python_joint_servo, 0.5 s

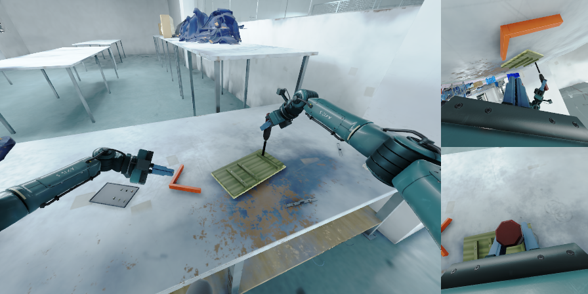R joints 82 32 -72 45 -91 56 -21, 738 -273 945, 58 31 -76, 48 -88 1, 30. L joints 66 39 -77 63 -40 60 55, 578 128 863, 8 -89 -44, 82 -19 54, 2. Torso joints 341. Base. Camera 116 -9 1287, 82 -8 -57, -10 -99 0
right.servo_j([1.425, 0.555, -1.249, 0.779, -1.595, 0.975, -0.370])
right.gripper.move(0.030)
left.servo_j([1.145, 0.686, -1.344, 1.097, -0.692, 1.046, 0.960])
left.gripper.move(0.002)
torso.move(0.341)
base.move(0.000, 0.000, 0.000)

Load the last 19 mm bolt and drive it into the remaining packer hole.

right.servo_j([1.417, 0.543, -1.248, 0.756, -1.590, 0.971, -0.385])
right.gripper.move(0.000)
left.servo_j([1.019, 0.550, -1.283, 1.136, -0.422, 0.838, 1.357])
left.gripper.move(0.000)
